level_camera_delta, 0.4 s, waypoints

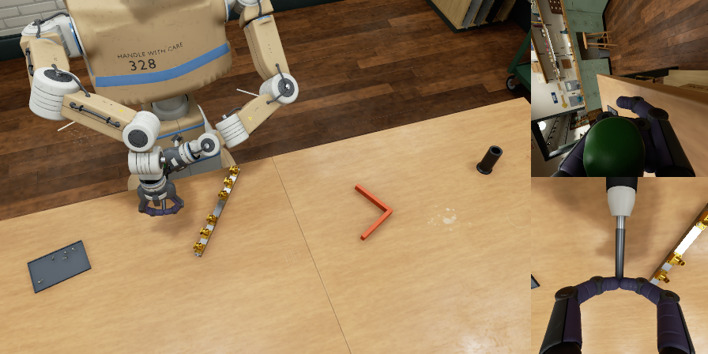R -261 1036 628, 0 100 0, 99 0 14, 0, tips 0 -7 129, 0 6 130. L -354 1064 781, -89 43 -16, 42 90 6, 0, tips 0 4 140, 0 19 68. Base. Camera 1131, 1 81 59, 100 -1 0

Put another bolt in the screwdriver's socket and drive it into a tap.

R500500503500500500500t500509494i500484488 L501499500500501499500t500493498i498470453 B500500500
